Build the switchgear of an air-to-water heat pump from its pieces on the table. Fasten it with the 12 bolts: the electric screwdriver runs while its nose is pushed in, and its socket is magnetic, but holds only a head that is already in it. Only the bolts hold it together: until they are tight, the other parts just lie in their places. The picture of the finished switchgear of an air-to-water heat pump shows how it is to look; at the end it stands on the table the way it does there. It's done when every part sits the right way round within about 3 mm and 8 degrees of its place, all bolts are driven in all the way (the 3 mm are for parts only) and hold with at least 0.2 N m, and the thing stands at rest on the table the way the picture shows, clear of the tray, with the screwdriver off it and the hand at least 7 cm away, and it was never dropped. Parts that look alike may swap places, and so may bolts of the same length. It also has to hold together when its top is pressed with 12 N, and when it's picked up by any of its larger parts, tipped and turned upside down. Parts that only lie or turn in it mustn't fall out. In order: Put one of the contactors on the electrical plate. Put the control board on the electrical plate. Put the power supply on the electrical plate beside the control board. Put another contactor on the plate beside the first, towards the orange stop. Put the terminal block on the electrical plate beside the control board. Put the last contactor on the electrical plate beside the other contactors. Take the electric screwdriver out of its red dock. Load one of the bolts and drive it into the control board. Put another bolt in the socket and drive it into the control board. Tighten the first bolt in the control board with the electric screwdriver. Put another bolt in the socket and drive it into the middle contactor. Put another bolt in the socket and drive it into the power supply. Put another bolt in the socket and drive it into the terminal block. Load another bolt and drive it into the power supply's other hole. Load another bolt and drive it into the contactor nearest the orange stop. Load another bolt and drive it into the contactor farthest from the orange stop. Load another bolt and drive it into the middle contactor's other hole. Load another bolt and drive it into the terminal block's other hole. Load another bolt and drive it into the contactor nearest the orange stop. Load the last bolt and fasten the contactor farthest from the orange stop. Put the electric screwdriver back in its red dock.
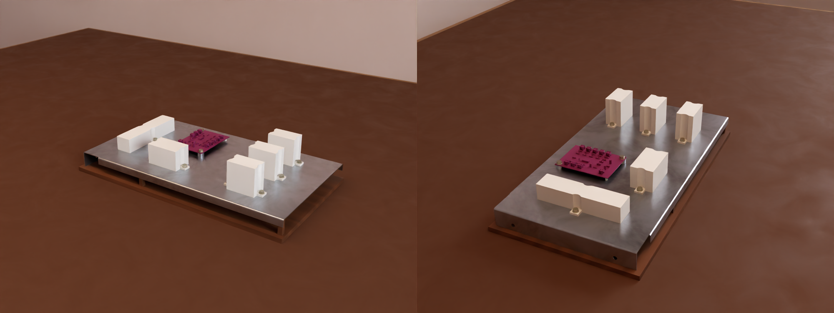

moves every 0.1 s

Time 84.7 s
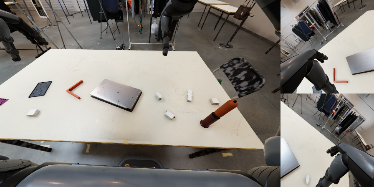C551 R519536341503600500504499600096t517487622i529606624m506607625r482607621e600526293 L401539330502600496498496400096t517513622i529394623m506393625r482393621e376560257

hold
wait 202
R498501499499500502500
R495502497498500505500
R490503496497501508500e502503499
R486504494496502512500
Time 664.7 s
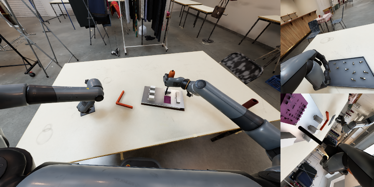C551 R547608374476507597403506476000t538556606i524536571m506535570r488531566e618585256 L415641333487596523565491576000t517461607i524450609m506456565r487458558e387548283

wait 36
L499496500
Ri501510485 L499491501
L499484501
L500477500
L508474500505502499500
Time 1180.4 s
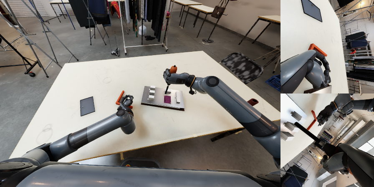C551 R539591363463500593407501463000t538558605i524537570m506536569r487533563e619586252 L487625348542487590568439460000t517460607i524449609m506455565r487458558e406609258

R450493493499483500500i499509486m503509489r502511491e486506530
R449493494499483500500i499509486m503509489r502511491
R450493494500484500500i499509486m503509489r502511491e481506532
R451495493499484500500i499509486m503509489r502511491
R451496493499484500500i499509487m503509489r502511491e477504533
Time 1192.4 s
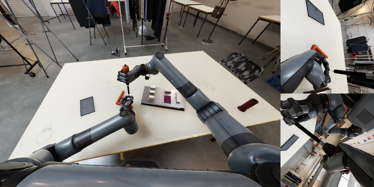C551 R471588354404499529471500404000t538558605i524537570m506536569r487533563e576589295 L487626348534487593571439465000t517460607i524450608m506456570r487459563e410611258

Ri499509487m503509489r502511491
Ri499509487m503509489r502511491
Ri499509487m503509489r502511491
Ri499509487m503509489r502511491
Ri499509487m503509489r502511491
Ri499509487m503509489r502511491
Ri499509487m503509489r502511491
Ri499509486m503509489r502511491
Ri499509486m503509489r502511491
Ri499509487m503509489r502511491
Ri499509487m503509489r502511491
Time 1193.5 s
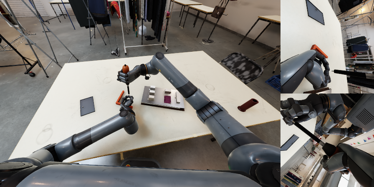C551 R471588354404499529471500404000t538558605i524537570m506536569r487533563e576589295 L486626348534487593571439465000t517460607i524450608m506456570r487459563e410611258

Ri499509487m503509489r502511491
Ri499509487m503509489r502511491
Ri499509487m503509489r502511491
Ri499509487m503509489r501511491
Ri499509487m503509489r501511491
Ri499509487m503509489r501511491
Ri499509487m503509489r501511491
Ri499509486m503509489r501511491
Ri499509486m503510489r501511491
Ri499509487m503510489r501511491
Ri499509487m503509489r501511491
Ri499509487m503509489r501511492
Ri499509487m503509489r501511492
Ri499509486m503509489r501511491
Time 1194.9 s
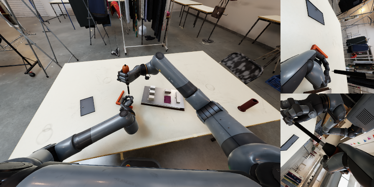C551 R471588354404499529471500404000t538558605i524537570m506537569r487533563e576589295 L486626348534487593571439465000t517460607i524450608m506456570r487459563e410611258

Ri499509486m503509489r501511491
Ri499509486m503509489r502511491
Ri499509487m503509489r502511491
Ri499509487m503509489r502511491
Ri499509487m503509489r502511491
Ri499509486m503509489r502511491
Ri499509486m503509489r502511491
Ri499509487m503509489r502511491
Ri499509487m503509489r502511491
Ri499509487m503509489r502511491
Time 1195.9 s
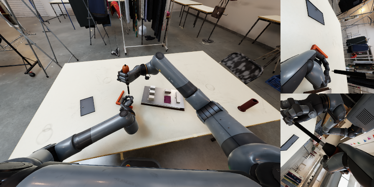C551 R471588354404499529471500404000t538558605i524537570m506536569r487533563e576589295 L486626348534487593571439465000t517460607i524450608m506456570r487459563e410611258

Ri499509486m503509489r502511491
R500498500i499509486m503509489r502511491 Lt500498499
R500493500500500499500i499509486m503509489r502511491 Lt501497499i500502499m500500498r500500498
R502489500499502496500i499509487m503509489r502511491 L500498501500500501500
R508489500498505489500i499509487m503509489r502511491 L501494504502503503500t500501500i500498500m500501500r500501500
R512491500497508481500i499509487m503509489r502511491 L502488509504507507500t500506500i501492500m500500504r500501504
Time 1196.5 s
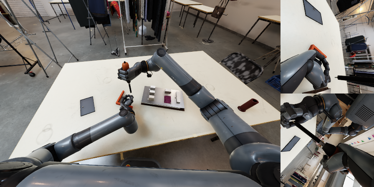C551 R473585354406510533467502406000t538558605i524537570m506536569r487533563e579586296 L487624349538487592572442462000t517460607i524449608m506457570r487460562e409611258

R515494500496511476500i499509486m503509489r502511491 L505480516506511511500t500509501i501490501m500500506r500501505
R515496500496513474500i499509486m503509489r502511491e527460507 L506472522508516516500i501492501e481476523
R516498501496513473500i499509486m503509489r502511491 L507466526511521521500
R516499502496513474500i499509487m503509489r502511491 L506465526512523525500
R516499502496515474500i499509487m503509489r502511491 L505468524512524527500
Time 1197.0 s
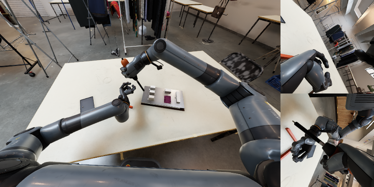C551 R484583354432552551449516415000t538558605i524537570m506537569r487533563e591566300 L491610360570492571568479430004t517468608i525439609m506456575r487460566e399597270

R516499502497516474500i499509486m503509489r502511491e504458507 L503473522513525529500
R517499502498518476500i499509486m503509489r502511491 L500480518513524529500e478450516
R517500502500520478500i499509486m503509489r502511491 L496486515512524530500
R516501502502521480500i499509487m503509489r502511491 L492492511512524530500
R516504501504523482500i499509487m503509489r502511491 L487499506511523530500
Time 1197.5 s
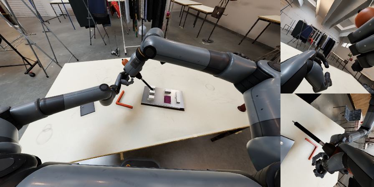C551 R494583355480571568434541437000t538558605i524537570m506537569r487533563e591547302 L489605366590526535529526408004t517468608i525439609m506456575r487460567e388572277

R517503501507524484500i499509486m503509489r502511491 L480504504510523531500
R517503501509524486500i499509486m503509489r502511491 L474508502510524531500
R518502502511525489500i499509486m503509489r502511490 L469514499509525530500
R517502502513525491500i499509486m503509489r502511490 L464520497508524530500
R517504502515524494500i499509487m503509489r502511491 L458524494507522528500e495512486
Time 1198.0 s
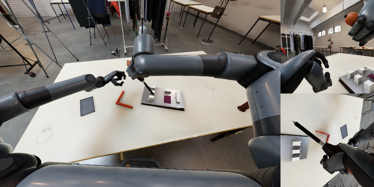C551 R504585356528555579426564482000t538558605i524537570m506536569r487533563e588541304 L470614366571570507468541415004t517468608i525439609m506456575r487460567e383562273

R518506502517523497500i499509487m503509489r502511491 L456523493505522525500
R520507503519522500500i499509487m503509489r502511491 L454520491503521522500
R522506504521520503500i499509486m503509489r502511491 L454518490502519520500
R522505504523518506500i499509486m503509489r502511491 L454518489502518519500e499494500
R521504504524515508500i499509486m503509489r502511491 L455516488500517518500
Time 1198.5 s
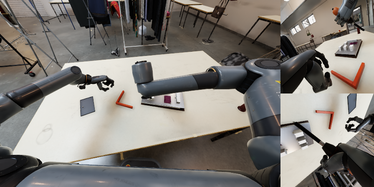C551 R515589358557526578425556535000t538558605i524537569m506536569r487533563e589546303 L442625361538592491427524436004t517468608i525439609m506456575r487460567e381564270

R519505503524513510500i499509487m503509489r502511491 L454513487499517516500
R518505504524511511500i499509487m503509489r502511491 L453512486498516515500
R517504505525510511500i499509486m503509489r502511491 L453511485498516514500
R517505504525510511500i499509486m503509489r502511491 L453511484497515513500e501494504
R516510503523509511500i499509487m503509489r502511491 L453509484496515512500
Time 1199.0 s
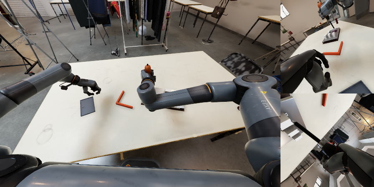C551 R523594361569505572428516568000t538558605i524537569m506536569r487533563e592558301 L414632354509598481408501460004t517468608i525439609m506456575r487460567e381562270

R513515502519507509500i499509487m503509489r502511491 L453507483495514511500
R507521501511504505500i499509487m503509489r502511491 L455508482495514511500
R502522500504501501500i499509486m503509489r502511491 L459510483495513510500
R499518500501500500500i499509486m503509489r502511491 L470517487496509507500
R500513500i499509487m503509489r502511491 L482522492497505504500
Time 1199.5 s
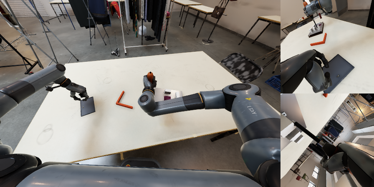C551 R526604362573499569431502573000t538558605i524537569m506536569r487533563e590567300 L393638346489596473403483481004t517468608i525439609m506456575r487460567e382562272

R500510500i499509487m503509489r502511491 L493521496499503502500
R500507500i499509487m503509489r502511491 L499515499
R500503499499500501500i499509486m503509489r502511491 L501507499
Ri499509486m503509489r502511491 L501502499
Ri499509487m503509489r502511491
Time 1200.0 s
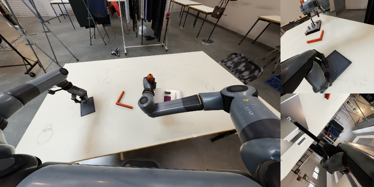C551 R526607362573500569431502573000t538558605i524537569m506536569r487533563e590569300 L392643345487595473403482483004t517468608i525439609m506456575r487460567e383565273

Ri499509487m503509489r502511491
Ri499509486m503509489r502511491
Ri499509486m503509489r502511491
Ri499509487m503509489r502511491
Ri499509487m503509489r502511491
Ri499509487m503509489r502511491
Ri499509486m503509489r502511491
Ri499509486m503509489r502511491
Ri499509487m503509489r502511491
Ri499509487m503509489r502511491
Ri499509486m503509489r502511491
Ri499509486m503509489r502511491
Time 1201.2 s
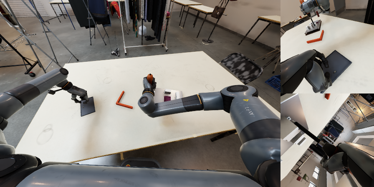C551 R526607362573500569431502573000t538558605i524537570m506536569r487533563e590569300 L392643345487595473403482483004t517468608i525439609m506456575r487460567e383565273

Ri499509487m503509489r502511491
Ri499509487m503509489r502511491
Ri499509487m503509489r502511491
Ri499509486m503509489r502511491
Ri499509486m503509489r502511491
Ri499509486m503509489r502511491
Ri499509487m503509489r502511491
Ri499509487m503509489r502511491
Ri499509487m503509489r502511491
Ri499509486m503509489r502511491
Ri499509486m503509489r502511491
Ri499509487m503509489r502511491
Ri499509487m503509489r502511491
Ri499509487m503509489r502511491
Ri499509486m503509489r502511491
Ri499509486m503509489r502511491
Ri499509487m503509489r502511491
Ri499509487m503509489r502511491
Ri499509486m503509489r502511491
Ri499509486m503509489r502511491
Ri499509487m503509489r502511491
Ri499509487m503509489r502511491
Ri499509487m503509489r502511491
Ri499509486m503509489r502511491
Ri499509486m503509489r502511491
Ri499509487m503509489r502511491 L500500499
